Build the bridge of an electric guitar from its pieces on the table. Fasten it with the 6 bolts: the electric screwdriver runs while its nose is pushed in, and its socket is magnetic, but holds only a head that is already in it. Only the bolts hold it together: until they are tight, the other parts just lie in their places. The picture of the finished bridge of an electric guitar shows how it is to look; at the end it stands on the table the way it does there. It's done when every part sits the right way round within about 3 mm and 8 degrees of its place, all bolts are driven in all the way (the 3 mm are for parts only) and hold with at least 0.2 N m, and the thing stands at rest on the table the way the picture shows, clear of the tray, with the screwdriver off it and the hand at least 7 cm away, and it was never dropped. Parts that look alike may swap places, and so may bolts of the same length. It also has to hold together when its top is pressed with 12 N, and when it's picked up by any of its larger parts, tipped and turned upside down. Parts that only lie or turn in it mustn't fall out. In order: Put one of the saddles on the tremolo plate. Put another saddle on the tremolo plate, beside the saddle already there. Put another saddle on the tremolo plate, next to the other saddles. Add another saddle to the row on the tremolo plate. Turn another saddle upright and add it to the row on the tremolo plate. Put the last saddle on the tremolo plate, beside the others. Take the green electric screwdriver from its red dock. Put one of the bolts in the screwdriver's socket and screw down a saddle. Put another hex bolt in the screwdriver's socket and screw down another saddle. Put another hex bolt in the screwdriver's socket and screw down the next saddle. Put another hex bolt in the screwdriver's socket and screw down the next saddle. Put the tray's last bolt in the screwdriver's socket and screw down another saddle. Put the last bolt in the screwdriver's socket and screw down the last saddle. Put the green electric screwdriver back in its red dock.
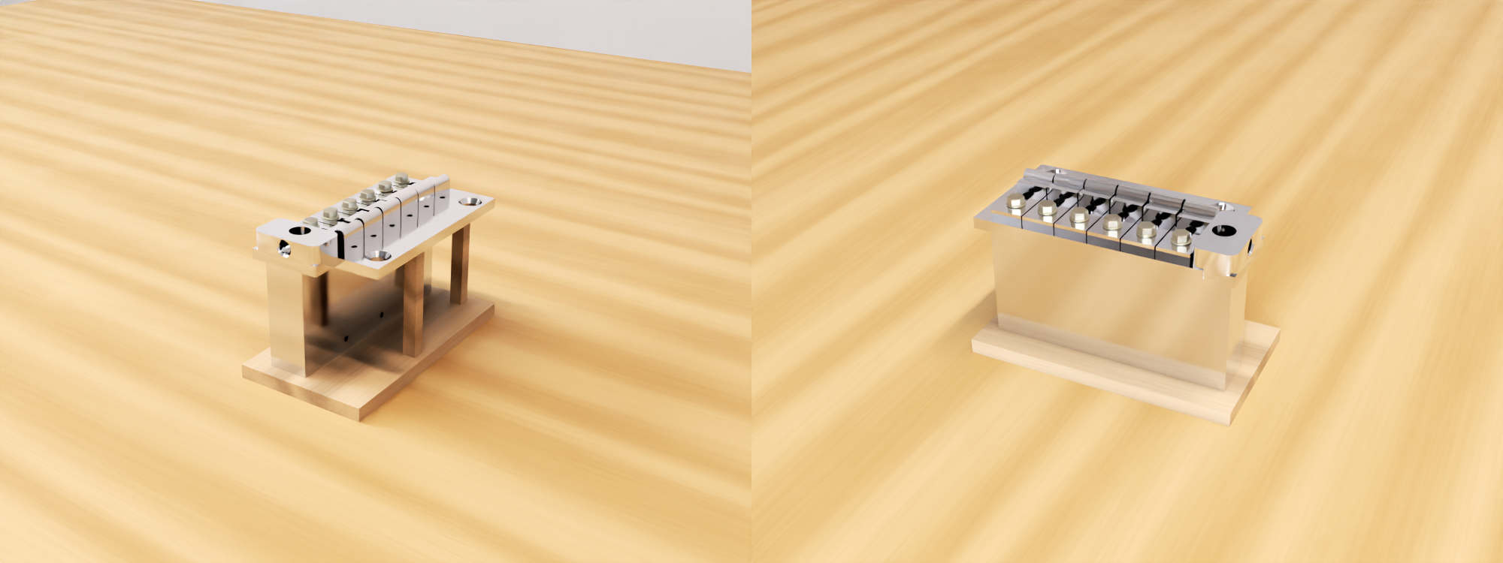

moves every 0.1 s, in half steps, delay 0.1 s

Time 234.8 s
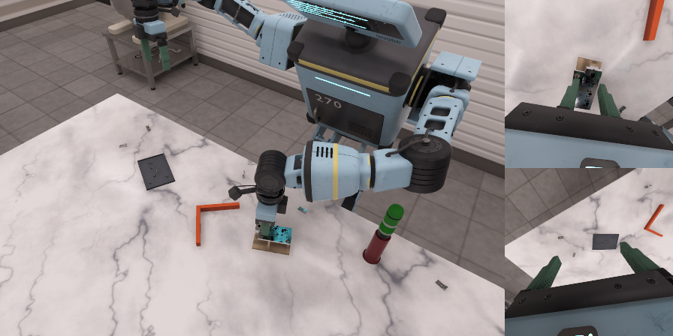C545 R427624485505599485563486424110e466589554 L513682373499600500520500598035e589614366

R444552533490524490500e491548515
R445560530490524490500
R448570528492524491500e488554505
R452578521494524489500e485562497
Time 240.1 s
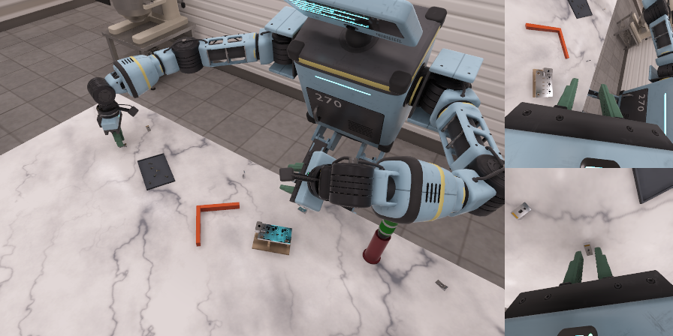C545 R382695474500600500519500402023e448628512 L523633376460559570539442571040e618619354

Re498494501 L519414505546502527500
L514430504538502524500
L507452502526502515500
L504478502514502507500
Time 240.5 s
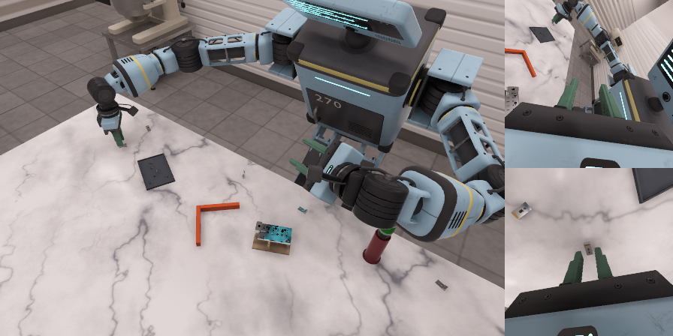C545 R382694474500600500519500402023e448627512 L528614376452524584553432550040e624624354

L501490502505500503500
hold
hold
hold
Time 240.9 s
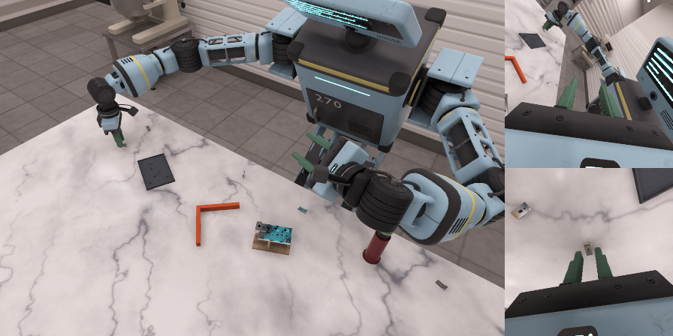C545 R382695474500600500519500402023e448627512 L529611377452517586556431546040e624626354

hold
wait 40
R500504500
R501510502
R503516500
